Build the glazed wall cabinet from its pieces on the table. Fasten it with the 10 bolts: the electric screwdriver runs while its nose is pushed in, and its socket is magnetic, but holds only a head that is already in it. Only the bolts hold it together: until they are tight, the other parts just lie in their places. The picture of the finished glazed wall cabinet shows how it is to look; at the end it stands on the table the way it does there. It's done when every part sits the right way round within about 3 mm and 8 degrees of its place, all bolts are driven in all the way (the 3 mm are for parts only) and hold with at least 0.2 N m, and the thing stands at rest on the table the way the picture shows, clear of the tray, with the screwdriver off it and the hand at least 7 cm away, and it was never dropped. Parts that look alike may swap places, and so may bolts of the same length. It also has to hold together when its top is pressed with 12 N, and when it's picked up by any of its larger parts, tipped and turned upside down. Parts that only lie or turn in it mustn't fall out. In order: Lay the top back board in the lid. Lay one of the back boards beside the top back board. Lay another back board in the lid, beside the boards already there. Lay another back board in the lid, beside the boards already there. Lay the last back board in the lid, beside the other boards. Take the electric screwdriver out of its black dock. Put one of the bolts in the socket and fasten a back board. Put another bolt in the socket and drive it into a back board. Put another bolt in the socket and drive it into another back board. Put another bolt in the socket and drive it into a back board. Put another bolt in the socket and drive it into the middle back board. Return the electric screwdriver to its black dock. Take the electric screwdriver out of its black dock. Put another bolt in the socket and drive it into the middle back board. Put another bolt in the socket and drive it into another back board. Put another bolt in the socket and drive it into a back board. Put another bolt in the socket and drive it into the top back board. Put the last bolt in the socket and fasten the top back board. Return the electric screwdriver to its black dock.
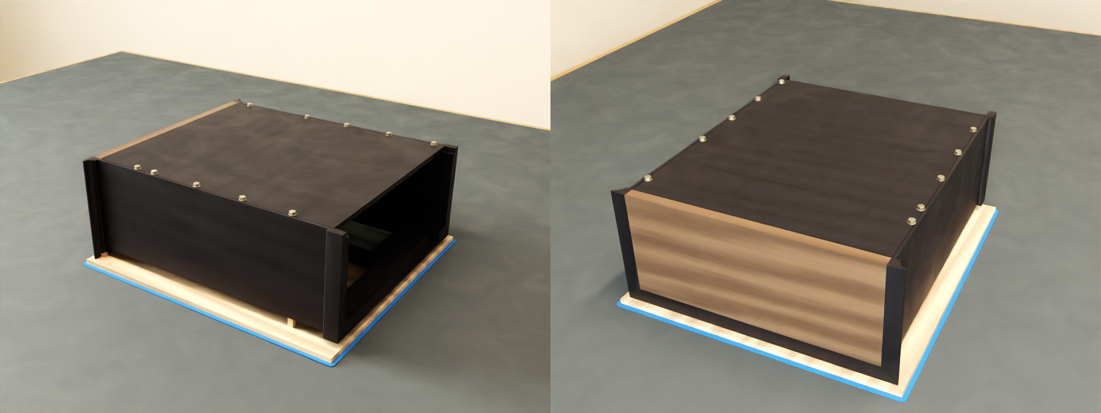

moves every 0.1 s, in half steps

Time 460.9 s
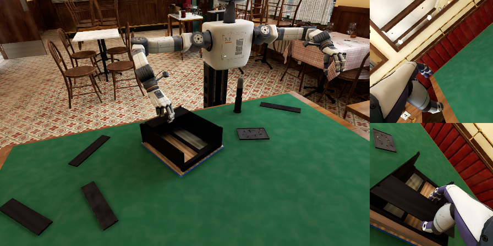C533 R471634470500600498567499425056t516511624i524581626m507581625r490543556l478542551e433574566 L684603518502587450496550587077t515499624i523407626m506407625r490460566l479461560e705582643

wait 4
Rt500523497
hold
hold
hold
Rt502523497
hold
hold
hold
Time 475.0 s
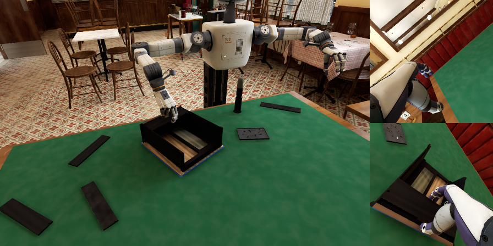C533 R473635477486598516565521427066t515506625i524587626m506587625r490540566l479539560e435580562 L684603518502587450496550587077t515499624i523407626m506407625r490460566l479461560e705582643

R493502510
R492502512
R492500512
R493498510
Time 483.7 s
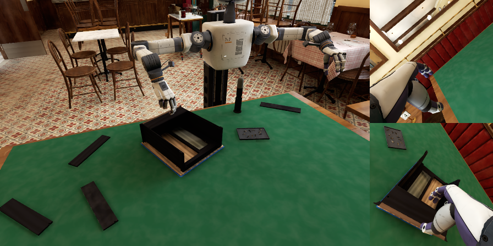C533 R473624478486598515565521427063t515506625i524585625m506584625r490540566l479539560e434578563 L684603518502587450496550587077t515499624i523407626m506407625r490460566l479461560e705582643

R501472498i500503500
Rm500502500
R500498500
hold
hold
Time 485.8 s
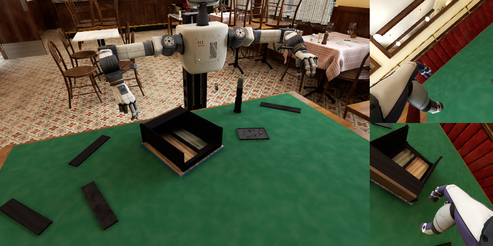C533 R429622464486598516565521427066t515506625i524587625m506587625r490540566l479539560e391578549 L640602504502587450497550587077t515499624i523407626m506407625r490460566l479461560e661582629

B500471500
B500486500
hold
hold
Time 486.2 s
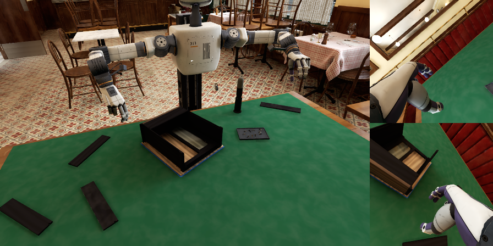C533 R421622462487598516565521427066t515506625i524587625m506587625r490540566l479539560e383578547 L632602502502587450497550587077t515499624i523407626m506407625r490460566l479461560e654582627

hold
hold
hold
hold
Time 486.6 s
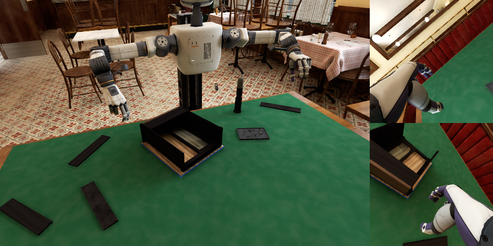C533 R422622462486598516565521427066t515506625i524587625m506587625r490540566l479539560e384578547 L633603502502587450497550587077t515499624i523407626m506407625r490460566l479461560e654582627

hold
hold
hold
hold
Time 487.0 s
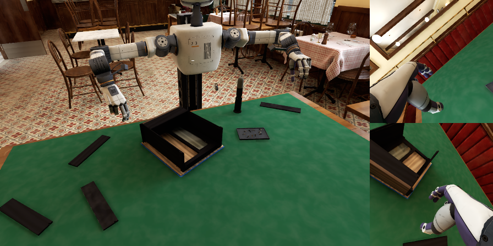C533 R422621462486598516565521427066t515506625i524587625m506587625r490540566l479539560e383578547 L633603502502587450497550587077t515499624i523407626m506407625r490460566l479461560e654582627

hold
hold
hold
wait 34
R507498498499500498500 L500508506502502501500t500495500i500504500m500505500
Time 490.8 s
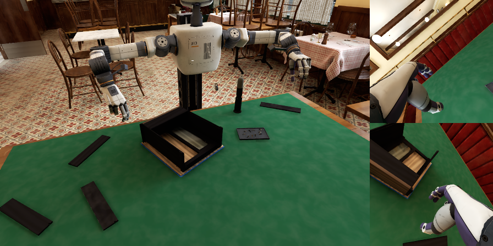C533 R422621462486598516565521427066t515506625i524587625m506587625r490540566l479539560e383578547 L633603502502587450497550587077t515499624i523407626m506407625r490460566l479461560e654582627

R522492496494502494500 L503524518506506500500
R539484495486504490500 L505542533513512500500t500495500i500504500m500505500
R552478493481506486500 L504558547517516499500t500499500i500499500m501500500
R563474492479506481500 L505570558521520498500t500493500i500503500m500504500r500500499l500500499
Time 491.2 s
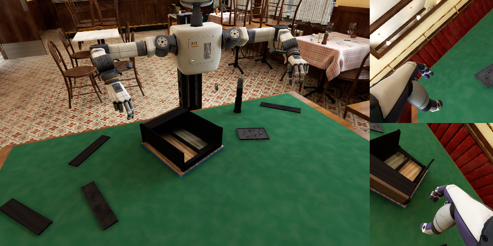C533 R430618461494600506564509423066t515506625i524587625m506587625r490540566l479539560e383576548 L634612510498591458505542591068t515494624i523410626m506412625r490460566l479461560e653577631

R570474490477506480500 L504576562523522499500t501483499i500509500m500509499r500500497l500500497
R571474488475506480500 L504580564523522499500t501473497i499514500m500514498
R572472489475506480500 L502584568524524497500t500505500i501500500m500499500r500500501l500500501
R572470489475506480500 L504586570525524495500i500495500l500500502
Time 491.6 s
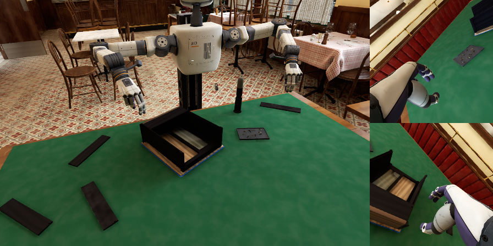C533 R445613458508599490560487421066t515506625i524587625m506587625r490540566l479539560e382574550 L634629523495597474520526594047t515481624i524418626m506419625r490460565l479461558e651569637

R572472489475508480500 L505584566525524493500m500492501
R573476487473508479500 L507588565525524493500
R571476486474506482500 L506588562523524492500
R569476487474506482500 L504584562521522492500
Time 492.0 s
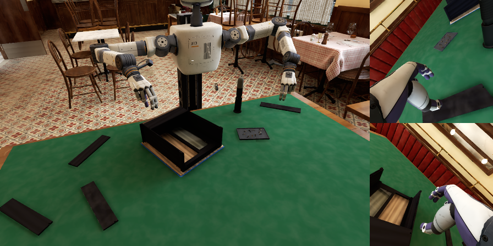C533 R460607455519594472553466422066t515506625i524587625m506587625r490540566l479539560e383576549 L635646537497600491536509593063t515492624i523414626m506414625r490460566l479461559e650568638

R564476488476506484500 L502576555519518491500
R555480492479504485500 L502566540514514494500
R542484494485504489500 L500554521507508496500
R526490496490502493500 L500538506
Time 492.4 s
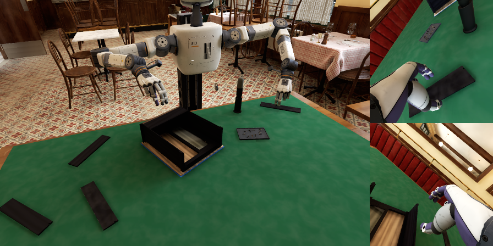C533 R470603453526587459547451426066t515506625i524587625m506587625r490540566l479539560e384581545 L636659544500600500544500590063t515493624i523414626m506414625r490460566l479461559e651571637

R511496497 L500518500
hold
R500500500
hold
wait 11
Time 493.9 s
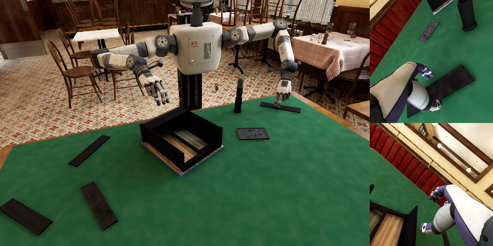C533 R471603452527587458546450427066t515506625i524587625m506587625r490540566l479539560e385582544 L636660544500600500544500590063t515493624i523414626m506414625r490460566l479461559e651572636

L502506501
L502510499
L502512499
L502512499
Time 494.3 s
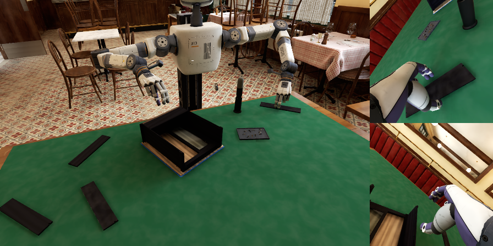C533 R471603452527587458546450427066t515506625i524587625m506587625r490540566l479539560e385582544 L636662544500600500544500590063t515493624i523414626m506414625r490460566l479461559e652573636

L502512501
L500512500
L500512500502500501500
L500514500
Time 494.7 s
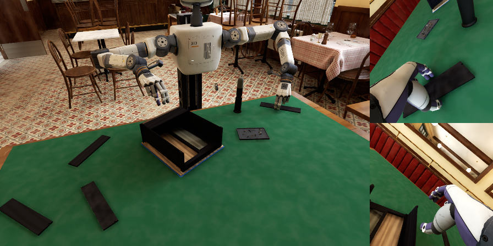C533 R471603452527587458546450427066t515506625i524587625m506587625r490540566l479539560e385582544 L636664544500600500544500590063t515493624i523414626m506414625r490460566l479461559e652574635

L502514501
L500500500
hold
L500500500i501500500
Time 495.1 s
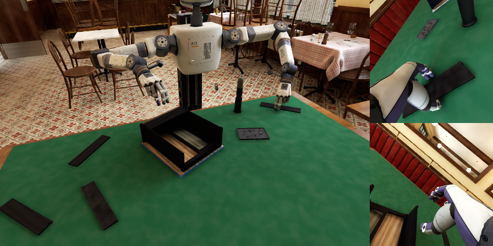C533 R471603452527587458546450427066t515506625i524587625m506587625r490540566l479539560e385582544 L636665544500600500544500590063t515492624i523414626m507414625r490460566l479461559e652575635

hold
hold
hold
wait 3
L502500501t500495500i500505500m500505500
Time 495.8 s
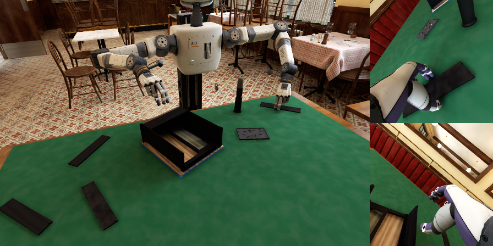C533 R471603452527587458546450427066t515506625i524587625m506587625r490540566l479539560e385582544 L636664544500600500544500590064t515493624i524414626m506414625r490460566l479461559e652574635

hold
Lt500495500m500505500
Lt500496500i500505500m500505500
Lt500496500i500505500m500505500
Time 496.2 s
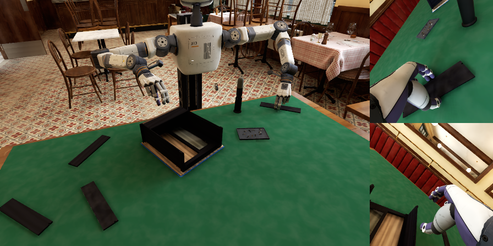C533 R471603452527587458546450427066t515506625i524587625m506587625r490540566l479539560e385582544 L636664544500600501544500590051t515487624i524421626m506420625r490460566l479461559e652574635

Lt500496500i500505500m500505500
Lt500501500i500501500m500505500
Lt500494499i499504499m500503499
L500502500t500493499r500500498l500500499
Lt500491499i499504499m500502499l500500498
Li500504500m500503500r500500497
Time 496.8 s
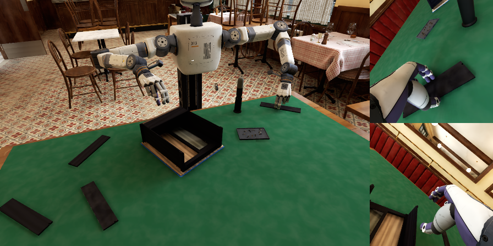C533 R471603452527587458546450427066t515506625i524587625m506587625r490540566l479539560e385582544 L636664544500600501544500590044t515483624i523424625m506424625r490460564l479460558e652574635

L500502500
Lt500494500i500504500m500503500
Lt500495500i500504500m500504500
L499502502
Lt500495499i500504499l500500499
Lt501493499m500503499r500499499
L502502501t501492499m500504499
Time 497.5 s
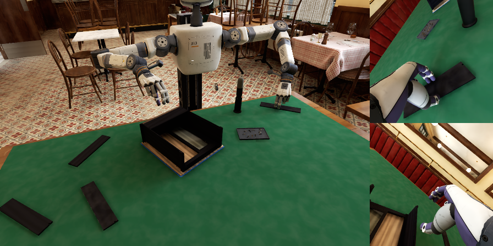C533 R471603452527587458546450427066t515506625i524587625m506587625r490540566l479539560e385582544 L636664544500600500544500590037t515480624i524429625m506427625r490459563l479460556e652574635

Lt501491499i499503500r500499499l500500499
Lt501490499i499504500m500505499r500500499
L500502500t501489498r500500498l500499499
Lt501488497i499505499m500506498
Lt501487497i499506499m500507498l500499499
Lt501486497
Lt501484497i499507499m500508498r500500499l500500499
Lt502483496i499507498
Lt502482496i499508498m499509497
Lt502481495r499499499l500500499
Lt502480495i499509498m499510497
Lt502478495i499510498r500499499
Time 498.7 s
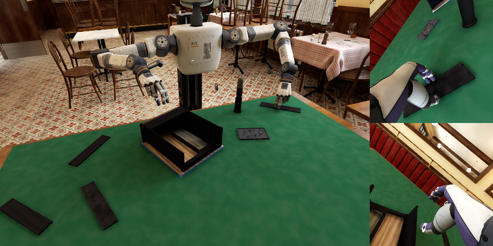C533 R471603452527587458546450427066t515506625i524587625m506587625r490540566l479539560e385582544 L636664544500600500544500590037t515479624i523429625m506427625r490458558l478459553e652574635

Lt502477494m500511497r500500499l500499499
Lt503476493i499511497
Lt503475493m500512496r500500499
Lt503474493i499512497m500513496r500499499l501500499
Lt503473492
Lt503472491i499513496m499514495r500499499
Lt503471491i499513497r500500499l500500499
hold
Lr500500499
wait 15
L502500501
L500492500
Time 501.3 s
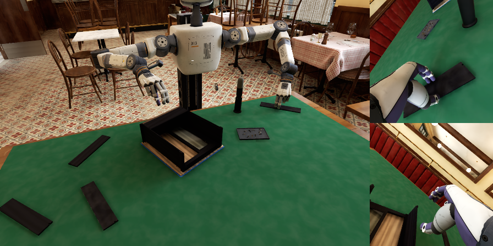C533 R471603452527587458546450427066t515506625i524587625m506587625r490540566l479539560e385582544 L636664544500600500544500590037t514479624i523429625m506426625r490457556l478459551e652574635

L498482499
L492470493500496500500e498480501
L485464487500492500500
L473462479499486502500
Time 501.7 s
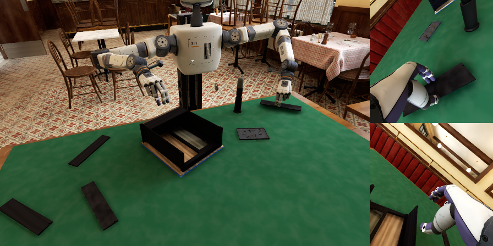C533 R471603452527587458546450427066t515506625i524587625m506587625r490540566l479539560e385582544 L635659543500600501541499591036t513479624i523429625m506426625r490457556l478459551e652571635

L466460469499480502500
L459458462501478504500
L457458457503478505500
L457456457502476507500
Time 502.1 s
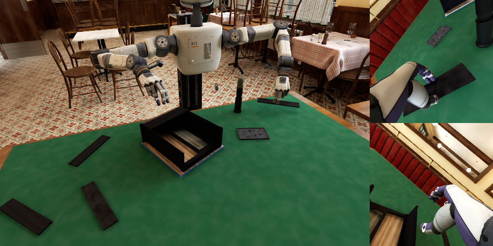C533 R471603452527587458546450427066t515506625i524587625m506587625r490540566l479539560e385582544 L627650536497600501528500596036t513479624i523429625m506426625r490457556l478459551e652574634

L455454457501476509500
L454454459501478511500
L454454459502480513500
L456456459502480515500
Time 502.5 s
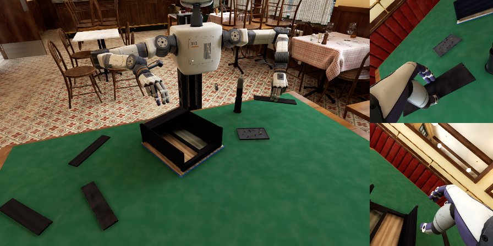C533 R471603452527587458546450427066t515506625i524587625m506587625r490540566l479539560e385582544 L618641528490600501513500599036t513479624i523429625m506426625r490457556l478459551e653583629

L457458457501480517500
L456458459500482519500e501544454
L458460460500484519500
L459460462500484521500
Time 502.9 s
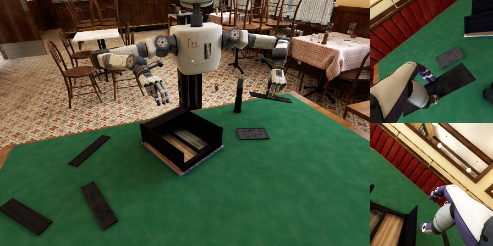C533 R471603452527587458546450427066t515506625i524587625m506587625r490540566l479539560e385583544 L610634521479598500502500600036t513479624i523429625m506426625r490457556l478459551e654593620

L461462465500486521500
L462464467497486522500
L462464467497488522500
L462464467497488522500
